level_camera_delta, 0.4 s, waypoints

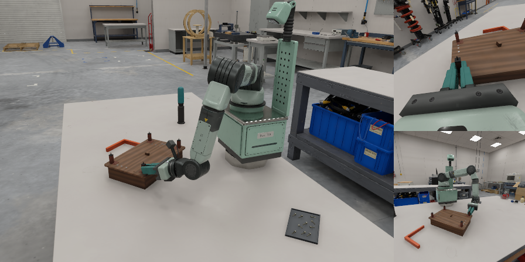R -186 574 1035, -85 28 45, 47 0 88, 12. Camera 659, 0 37 93, 100 -1 0

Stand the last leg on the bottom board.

R500500500500500499515
